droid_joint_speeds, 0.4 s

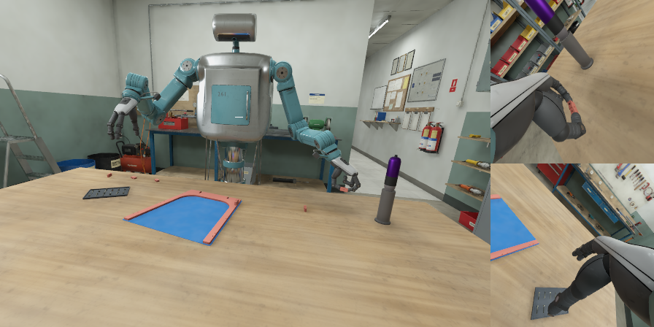R joints 21 34 -8 115 28 -88 20, 483 -308 241, 0 0 -100, 100 0 0, 96, tips 15 -12 123, 21 106 124, 4 106 125. L joints -10 19 22 99 -8 -67 54, 322 532 48, 1 2 -100, -42 -91 -2, 13, tips 17 -27 106, 18 -67 108, 6 -45 63. Torso joints 399. Base. Camera 1230 280 353, -96 -17 -24, -18 98 4

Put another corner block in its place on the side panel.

[0.00, 0.00, 0.00, 0.00, 0.00, 0.00, 0.00, 0.00, 0.000, 0.000, 0.000, 0.000, 0.000, 0.000, 0.000, 0.000, 0.000, 0.01, 0.13, 0.17, 0.60, 0.21, -0.64, -0.20, 1.00, 0.000, 0.000, 0.000, 0.000, 0.000, 0.000, 0.000, 0.000, 0.000, 0.000, 0.000, 0.000, 0.000]
